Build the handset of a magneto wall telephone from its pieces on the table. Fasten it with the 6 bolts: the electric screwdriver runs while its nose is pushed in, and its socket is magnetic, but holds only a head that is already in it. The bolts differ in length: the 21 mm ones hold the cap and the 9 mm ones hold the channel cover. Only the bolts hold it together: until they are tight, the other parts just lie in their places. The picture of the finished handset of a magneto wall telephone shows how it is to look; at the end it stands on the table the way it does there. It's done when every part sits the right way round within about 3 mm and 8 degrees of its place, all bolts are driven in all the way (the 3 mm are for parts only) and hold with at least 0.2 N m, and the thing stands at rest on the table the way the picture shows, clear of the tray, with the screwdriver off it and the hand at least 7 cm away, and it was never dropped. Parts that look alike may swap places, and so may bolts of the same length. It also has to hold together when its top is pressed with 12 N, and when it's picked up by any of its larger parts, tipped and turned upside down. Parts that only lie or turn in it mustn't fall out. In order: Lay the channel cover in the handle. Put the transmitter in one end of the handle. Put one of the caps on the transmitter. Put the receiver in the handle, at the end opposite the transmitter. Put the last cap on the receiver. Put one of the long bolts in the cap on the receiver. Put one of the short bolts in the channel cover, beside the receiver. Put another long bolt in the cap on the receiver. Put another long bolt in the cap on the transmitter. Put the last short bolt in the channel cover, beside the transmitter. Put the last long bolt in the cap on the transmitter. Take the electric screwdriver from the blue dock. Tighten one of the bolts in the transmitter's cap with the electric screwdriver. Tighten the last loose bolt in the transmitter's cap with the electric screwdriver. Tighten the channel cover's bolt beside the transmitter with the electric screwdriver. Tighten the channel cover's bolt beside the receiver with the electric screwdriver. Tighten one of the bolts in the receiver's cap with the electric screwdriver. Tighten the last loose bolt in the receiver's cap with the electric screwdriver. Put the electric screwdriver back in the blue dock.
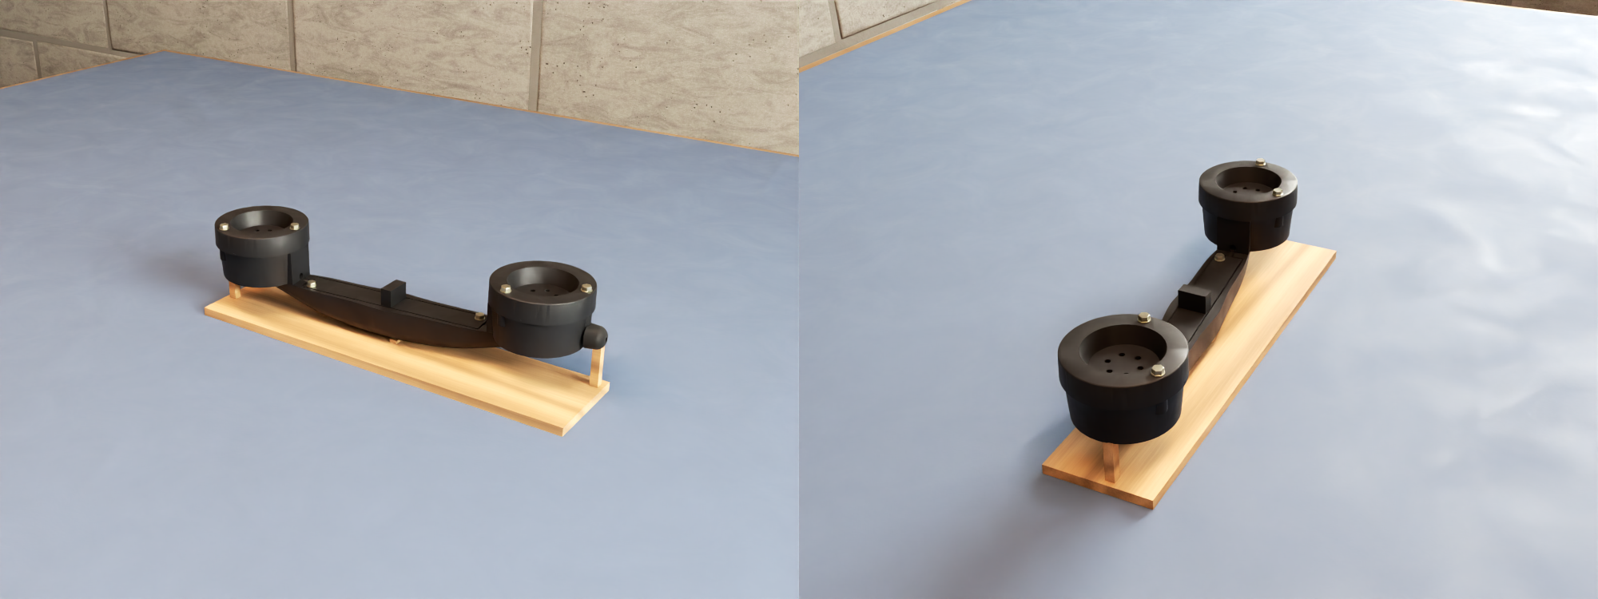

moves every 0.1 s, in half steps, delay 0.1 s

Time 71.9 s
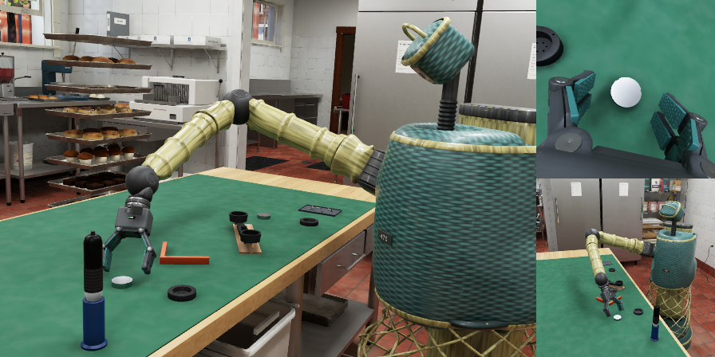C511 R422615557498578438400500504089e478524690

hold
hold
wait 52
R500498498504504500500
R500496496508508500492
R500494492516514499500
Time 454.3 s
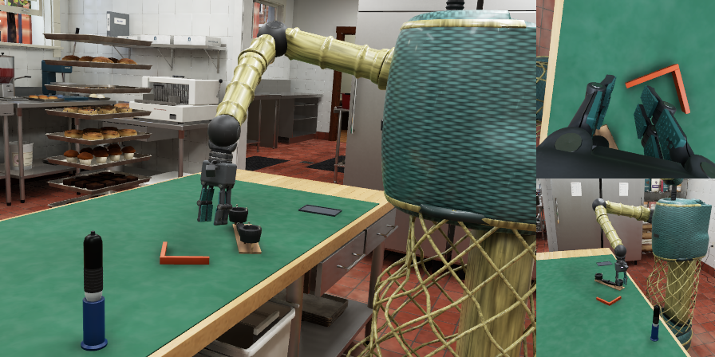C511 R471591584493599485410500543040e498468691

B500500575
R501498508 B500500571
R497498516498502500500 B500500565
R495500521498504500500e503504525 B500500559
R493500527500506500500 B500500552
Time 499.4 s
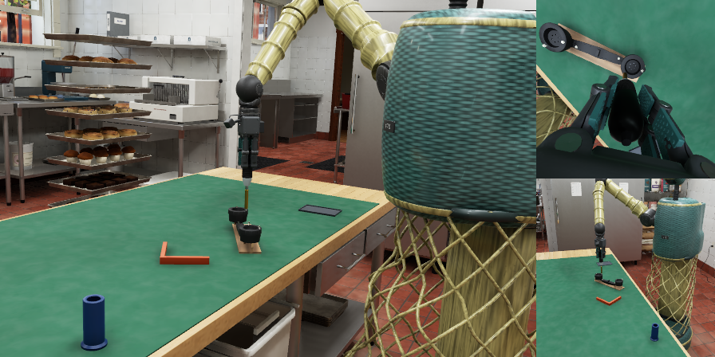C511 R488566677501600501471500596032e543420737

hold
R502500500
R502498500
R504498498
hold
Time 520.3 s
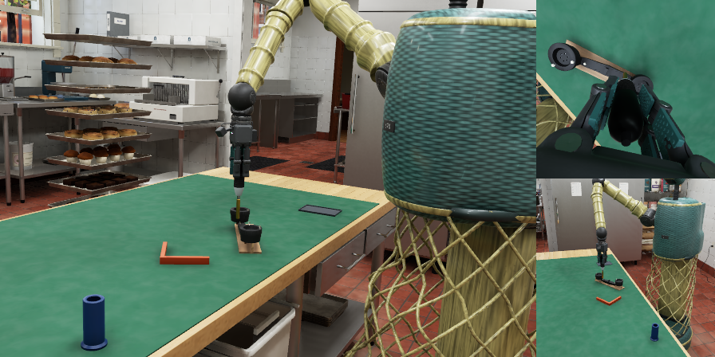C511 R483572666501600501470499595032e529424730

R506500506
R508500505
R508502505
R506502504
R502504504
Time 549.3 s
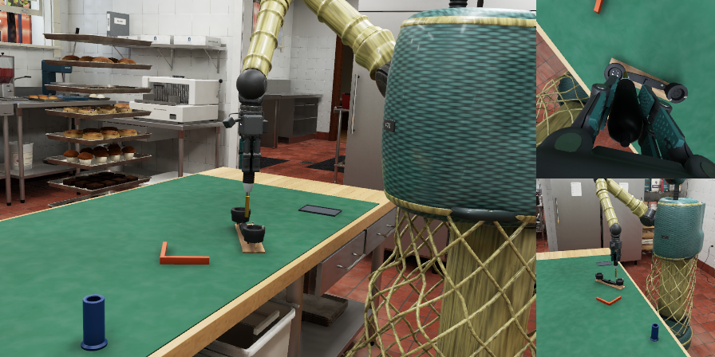C511 R491561634501600501473500596032e518415711

hold
hold
hold
hold
hold
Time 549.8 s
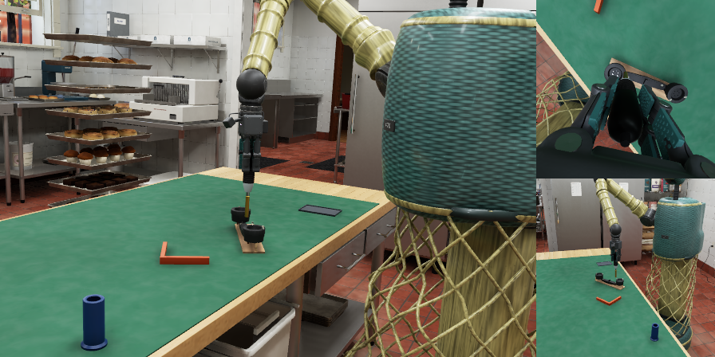C511 R491561634501600501473500596032e518415711

hold
hold
hold
hold
hold
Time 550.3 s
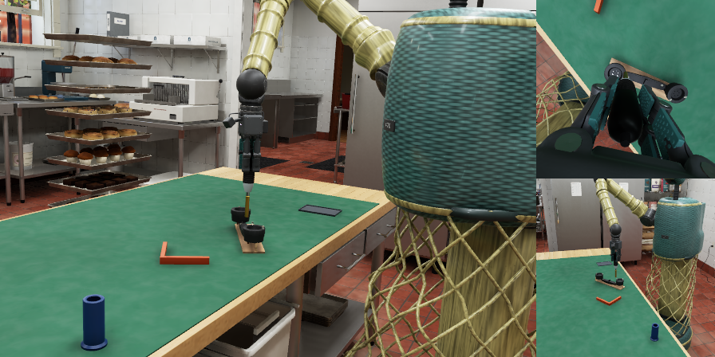C511 R491561634501600501473500596032e518415711

hold
hold
hold
hold
hold
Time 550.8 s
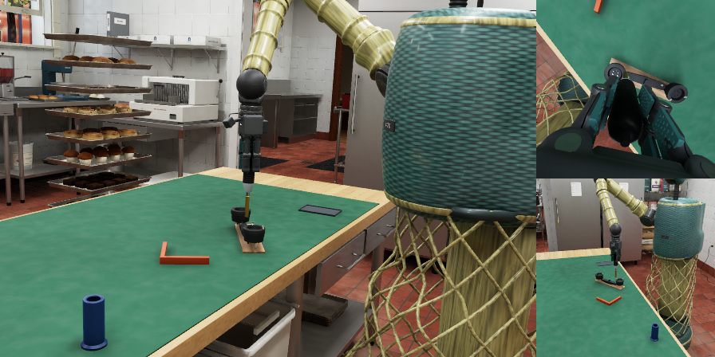C511 R491561634501600501473500596032e518415711

hold
hold
hold
hold
hold
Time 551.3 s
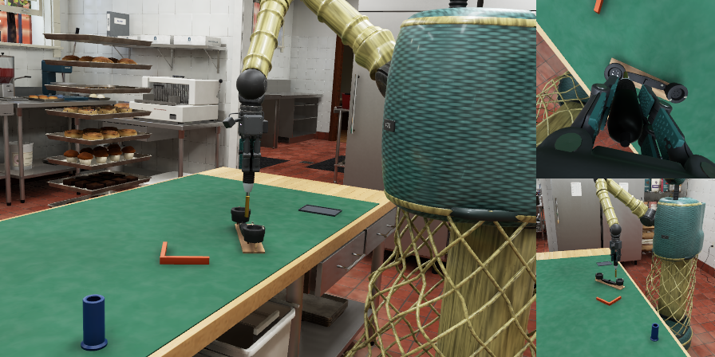C511 R491561634501600501473500596032e518415711

hold
hold
hold
R504498500
R506500502
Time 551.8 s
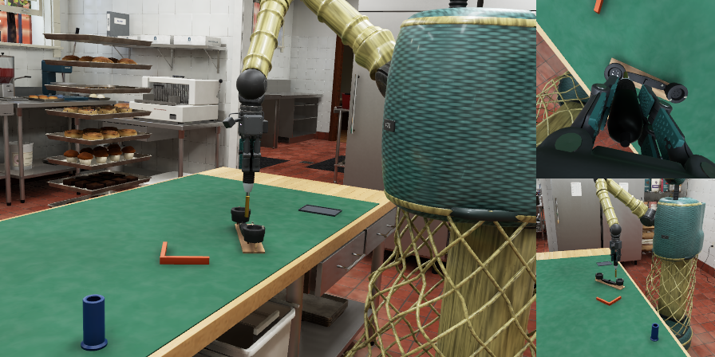C511 R491561634501600501473500596032e518415711

R508502501
R510502501
R510502501
R510502501500500498500
R510502503
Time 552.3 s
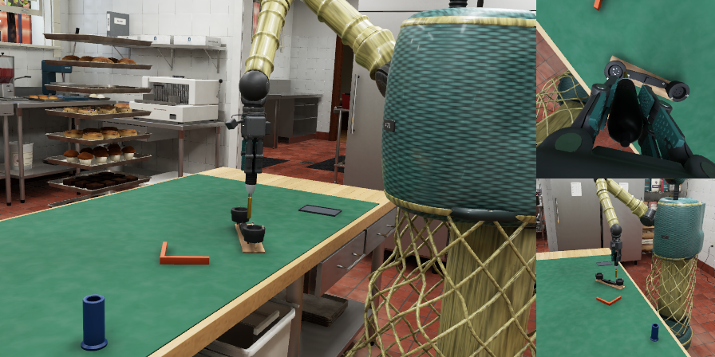C511 R494563635501600501473500596032e518415711

R510502503
R508504501e500506504
R504506500
R502506500
R502506500
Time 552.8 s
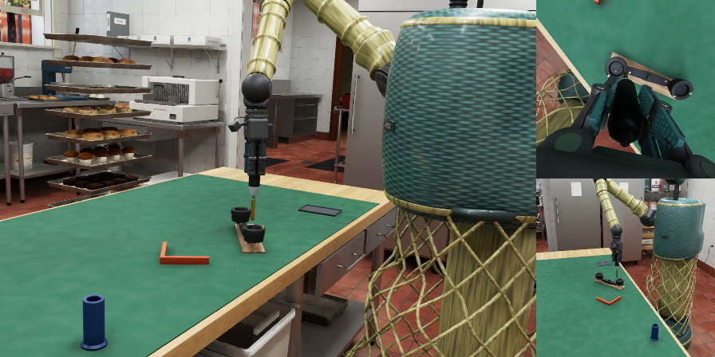C511 R495564636502600501473500596032e518416711

R502506500
R500504498
R500504498
R500508500
R500510500
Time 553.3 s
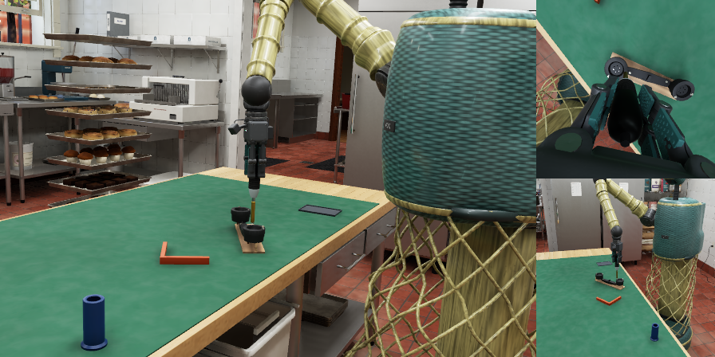C511 R495566636502600501473500596032e516417710

R500512500
R500512500
hold
R500508500
hold
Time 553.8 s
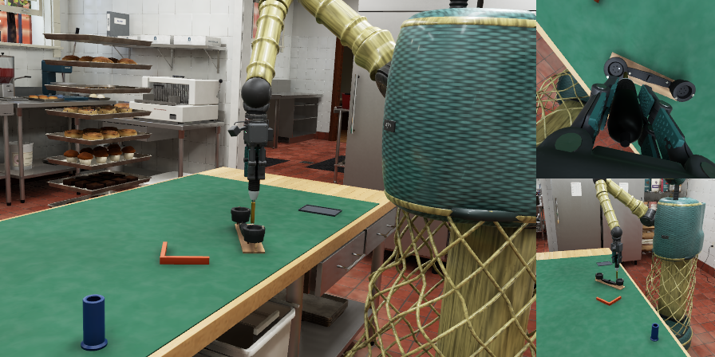C511 R495567636502600501473499596032e515417709

hold
hold
hold
R502506498
hold
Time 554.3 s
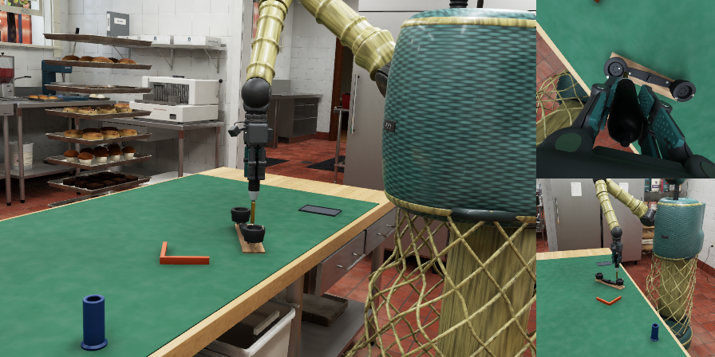C511 R495567636502600501473500596032e515417709

R500508498
hold
R500508500
hold
hold
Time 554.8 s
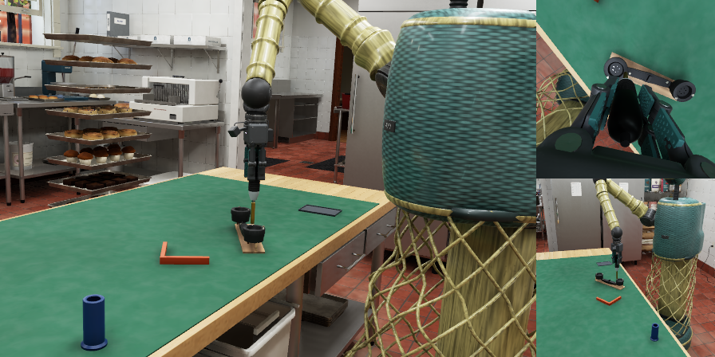C511 R495568635502600501473499596032e515417708

hold
hold
hold
hold
hold
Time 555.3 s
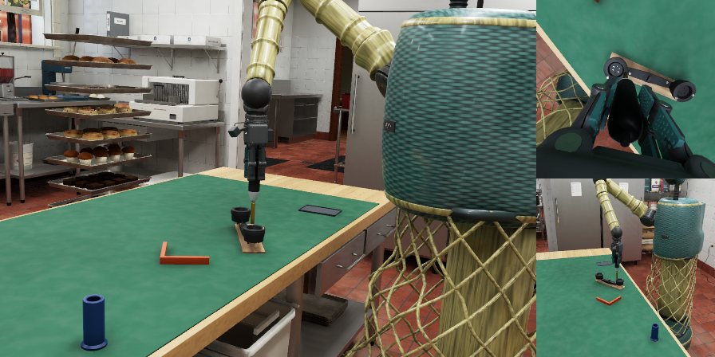C511 R495568635502600501473499596032e515417708

R502508500
hold
hold
hold
R498508500
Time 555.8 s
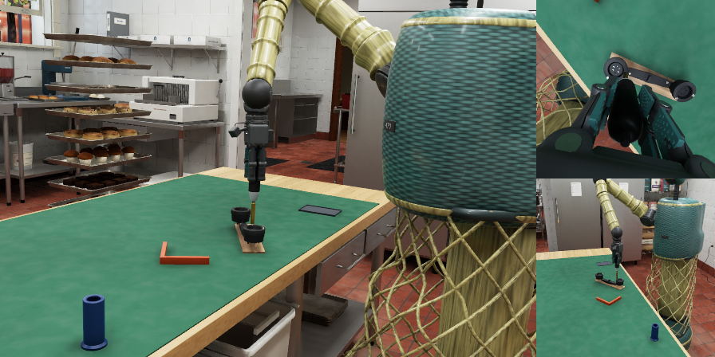C511 R496568636502600501473499596032e515417708

hold
hold
hold
R500508500
hold
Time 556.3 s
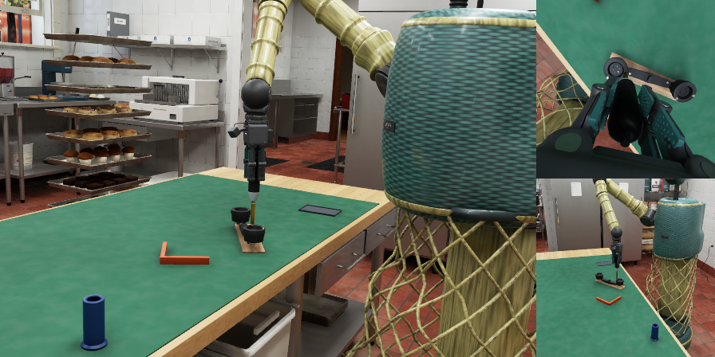C511 R495568636502600501473500596032e515418708

hold
hold
hold
hold
R500506498
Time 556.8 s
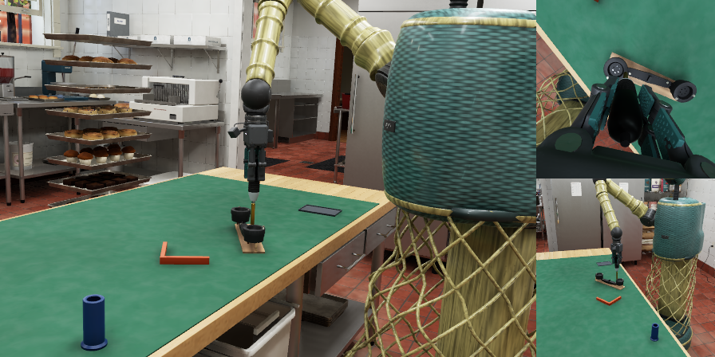C511 R495568636502600501473500596032e515418708

hold
hold
R500508500
hold
hold
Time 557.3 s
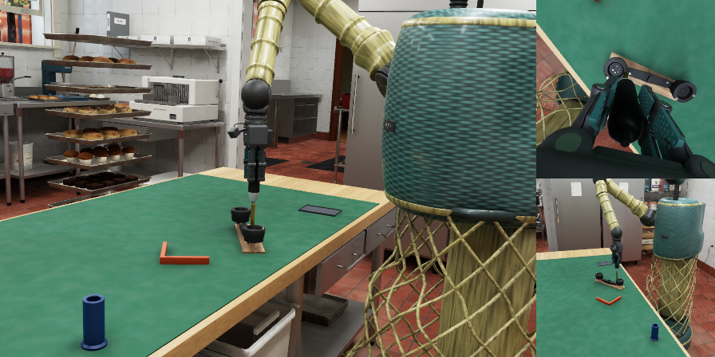C511 R495568635502600501473499596032e514418708

hold
hold
R502508500
hold
hold
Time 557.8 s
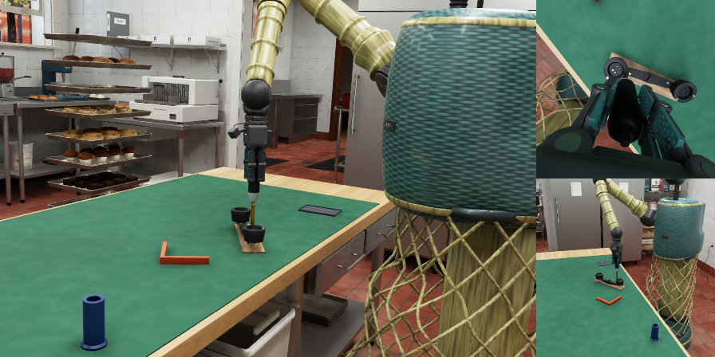C511 R496569636502600501473499596032e514418708

hold
hold
hold
hold
hold
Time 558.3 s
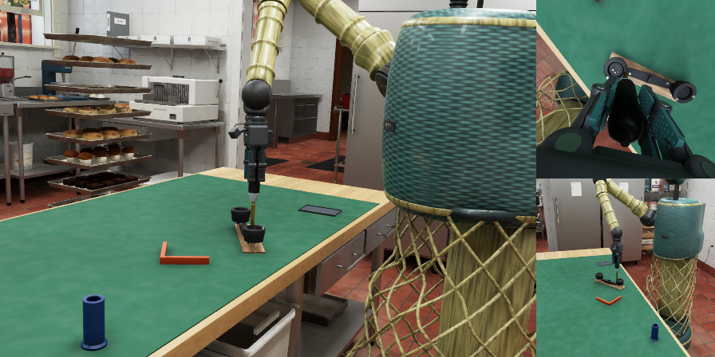C511 R496569636502600501472499596032e514418708

hold
hold
hold
hold
hold
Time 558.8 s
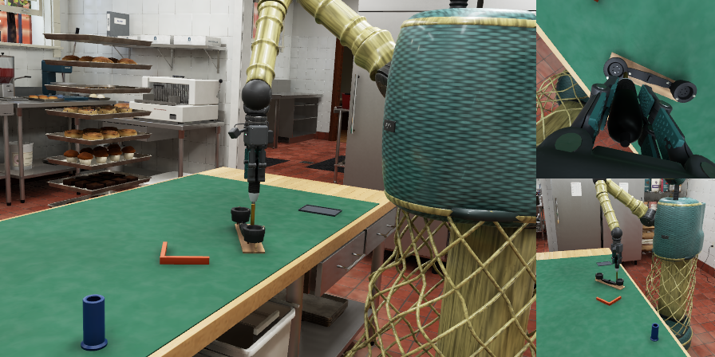C511 R496569636502600501473499596032e514418708

hold
hold
hold
hold
hold
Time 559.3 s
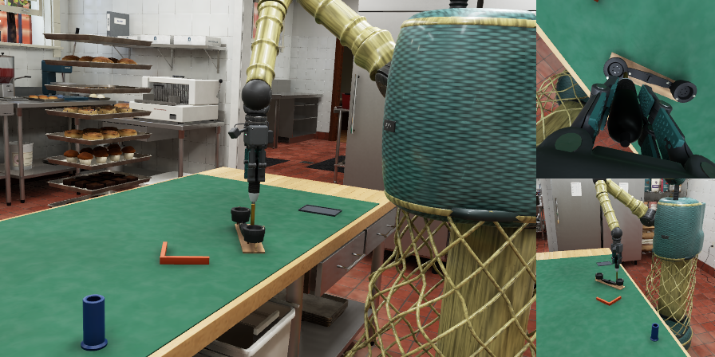C511 R496569636502600501473499596032e514418708

hold
hold
hold
hold
hold
